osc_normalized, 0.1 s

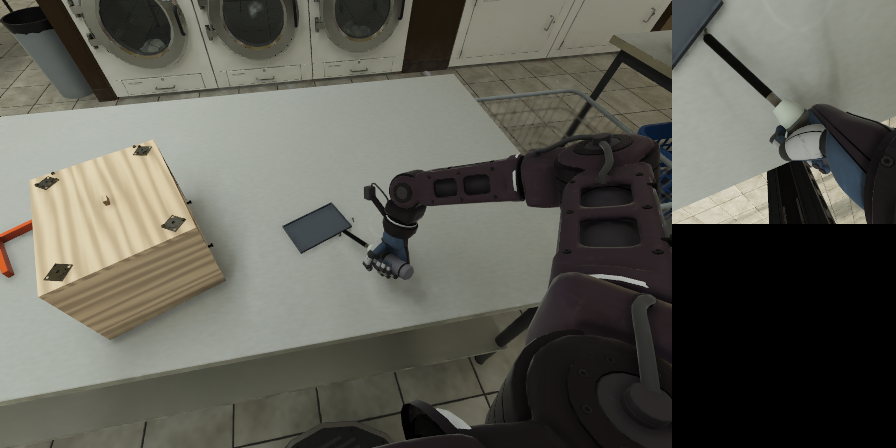R 380 -234 61, -24 83 -51, -8 -54 -84, 0, tips 30 53 86, 16 30 59, 5 29 59, -8 26 55, -18 25 53. Base. Head -26 51. Camera 119 -36 635, 56 -27 -78, -44 -90 0

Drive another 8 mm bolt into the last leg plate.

[0.014, 0.005, -0.038, -0.002, -0.001, -0.008, 1.00, 0.000, 0.000, 0.000, 0.000, 0.000, 0.000, 0.000, 0.000, 0.000, 0.000, 0.000, 0.000, 0.000, 0.000, 0.000, 0.000, 0.000, 0.000, 0.000, 0.000]
